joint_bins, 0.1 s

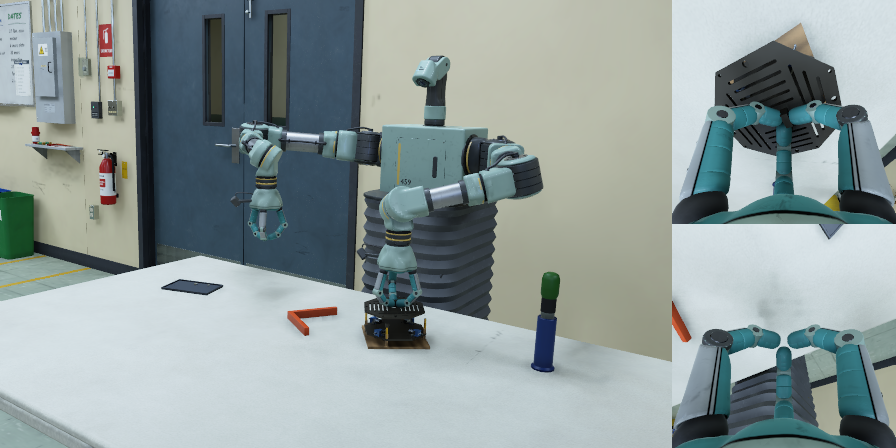R joints 98 58 -103 115 -119 99 -4, 443 -300 150, 0 1 -100, -87 -50 0, 10, tips 0 -13 133, 11 7 133, -11 6 133. L joints 89 34 -105 92 -117 89 -107, 530 179 75, 0 0 -100, -77 -64 0, 8, tips 0 14 132, 9 -5 131, -10 -5 132. Torso joints 336. Base. Camera 1805 904 538, -80 -57 -18, -58 81 3

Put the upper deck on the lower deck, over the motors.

128 128 128 128 128 128 128 18 128 128 128 128 128 128 128 128 128 127 129 129 129 127 126 131 0 128 128 128 128 128 128 128 128 128 128 128 128 128
